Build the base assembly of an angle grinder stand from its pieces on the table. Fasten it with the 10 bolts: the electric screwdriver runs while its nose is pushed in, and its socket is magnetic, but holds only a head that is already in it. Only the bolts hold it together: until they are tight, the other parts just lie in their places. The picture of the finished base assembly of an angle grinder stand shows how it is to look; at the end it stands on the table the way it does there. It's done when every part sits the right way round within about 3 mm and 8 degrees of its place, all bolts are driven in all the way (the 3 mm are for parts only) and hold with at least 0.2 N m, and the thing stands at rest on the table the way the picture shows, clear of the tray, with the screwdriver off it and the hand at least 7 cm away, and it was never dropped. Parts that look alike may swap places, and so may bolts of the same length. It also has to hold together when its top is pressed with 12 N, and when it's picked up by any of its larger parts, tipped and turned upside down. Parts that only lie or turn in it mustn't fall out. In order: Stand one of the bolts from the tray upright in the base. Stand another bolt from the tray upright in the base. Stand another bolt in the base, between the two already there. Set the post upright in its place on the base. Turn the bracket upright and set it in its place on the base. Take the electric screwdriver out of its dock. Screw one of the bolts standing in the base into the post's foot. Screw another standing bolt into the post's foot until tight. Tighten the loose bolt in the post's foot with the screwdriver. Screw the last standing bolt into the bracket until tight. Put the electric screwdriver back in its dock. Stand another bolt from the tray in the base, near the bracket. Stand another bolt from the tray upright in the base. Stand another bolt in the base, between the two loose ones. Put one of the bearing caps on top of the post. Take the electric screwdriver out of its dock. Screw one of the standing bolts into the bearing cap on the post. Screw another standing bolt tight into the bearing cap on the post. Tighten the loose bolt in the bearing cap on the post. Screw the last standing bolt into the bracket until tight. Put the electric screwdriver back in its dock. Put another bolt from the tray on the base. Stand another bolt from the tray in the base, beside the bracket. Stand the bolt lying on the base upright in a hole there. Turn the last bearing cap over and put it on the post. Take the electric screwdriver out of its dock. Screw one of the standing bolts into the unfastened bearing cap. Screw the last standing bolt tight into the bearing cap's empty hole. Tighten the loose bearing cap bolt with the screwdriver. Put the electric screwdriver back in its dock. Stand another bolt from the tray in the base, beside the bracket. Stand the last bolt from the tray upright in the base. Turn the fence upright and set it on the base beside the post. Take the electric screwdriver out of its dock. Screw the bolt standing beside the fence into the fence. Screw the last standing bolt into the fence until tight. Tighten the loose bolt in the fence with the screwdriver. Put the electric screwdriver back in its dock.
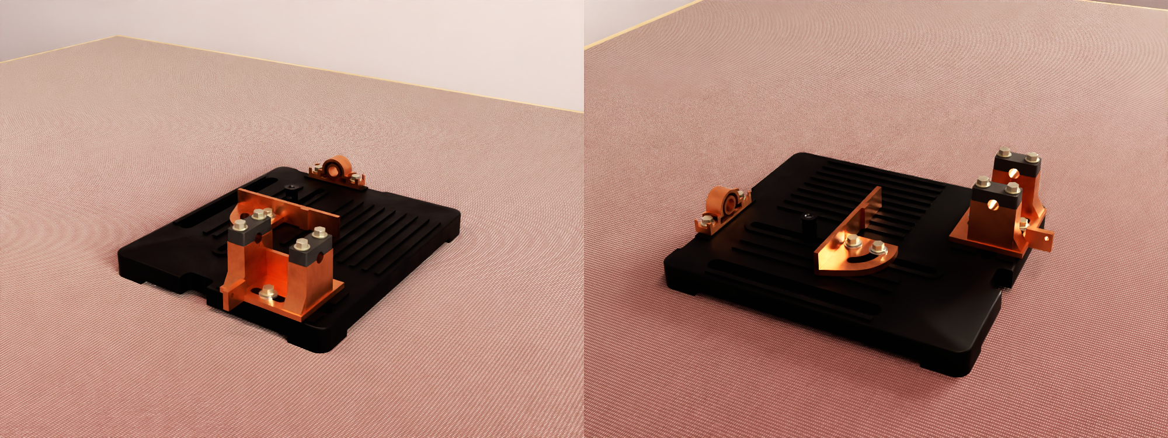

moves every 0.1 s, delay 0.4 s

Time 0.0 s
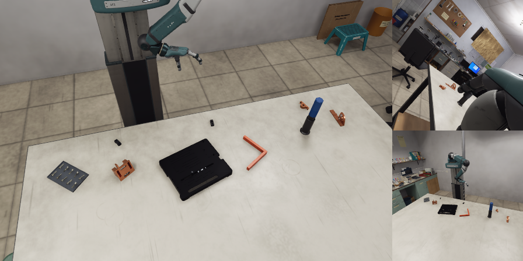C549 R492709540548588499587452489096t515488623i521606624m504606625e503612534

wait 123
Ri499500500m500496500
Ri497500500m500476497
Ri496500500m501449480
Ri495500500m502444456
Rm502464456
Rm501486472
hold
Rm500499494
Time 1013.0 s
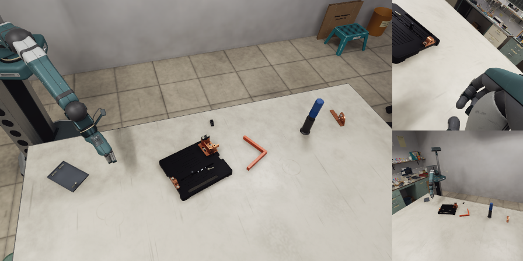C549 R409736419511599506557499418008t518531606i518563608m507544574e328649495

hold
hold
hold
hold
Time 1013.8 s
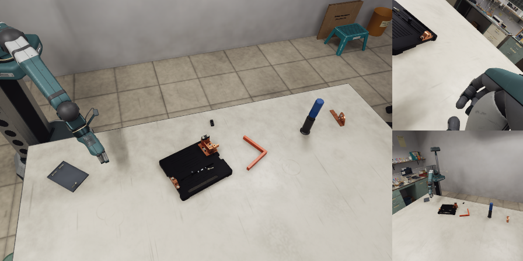C549 R406736419511599506558499418008t518531606i518563608m507544574e324649495

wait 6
R497501500
R492502500499499501500
R483504499498497503500
R475506498497496505500
R467509498497495506500
R460511498496494507500
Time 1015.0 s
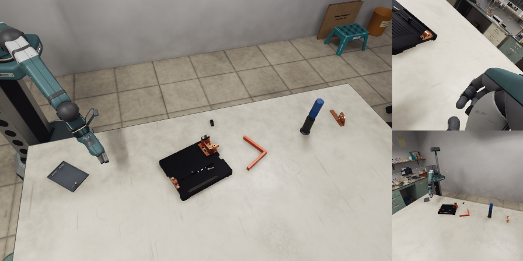C549 R404737419511599506558499418008t518531606i518563608m507544574e323648495

R457512498496493508500
R456513500496493509500
R456513501497493509500
R456512502497493509500
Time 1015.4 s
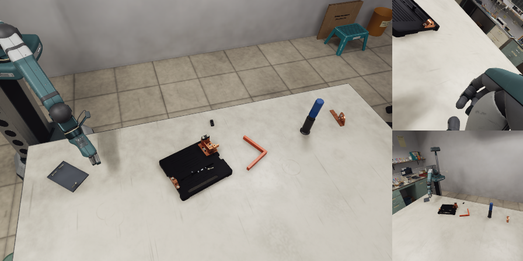C549 R391740418502600501563499423008t518531606i518563608m507544574e319642494

R456513503497493508500
R457513505497493508500
R461511505497493508500
R466509505498494507500
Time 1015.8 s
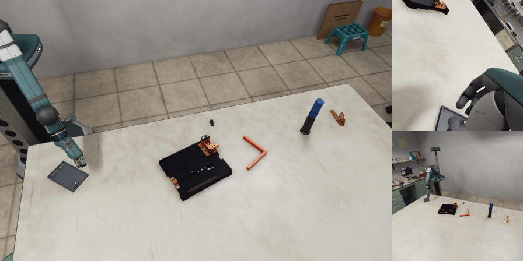C549 R373746418491599496571504430008t518531606i518563608m507544574e313636493

R474507504499495505500
R483505502499497504500
R490503501
hold
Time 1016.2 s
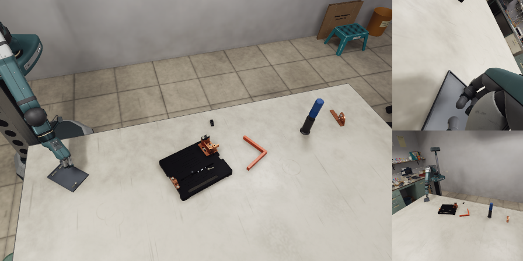C549 R357750420481598490577508436008t518531606i518563608m507544574e308632492

hold
hold
hold
hold
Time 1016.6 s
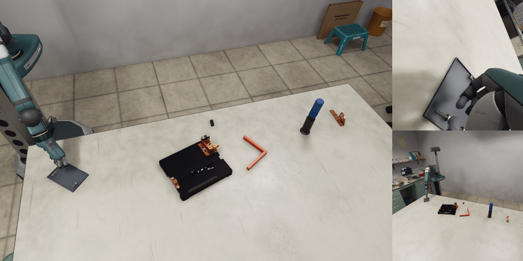C549 R352752421478597489578510439008t518531606i518563608m507544574e306631491

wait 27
R500501500
R500506500
R500511500
R500515500
R500514500
R500511500
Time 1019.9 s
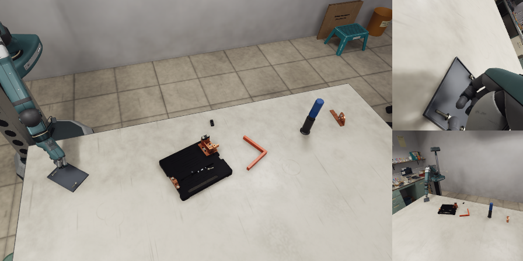C549 R352752421478597489578510439008t518531606i518563608m507544574e307632491

R500506500
R500503500
hold
hold
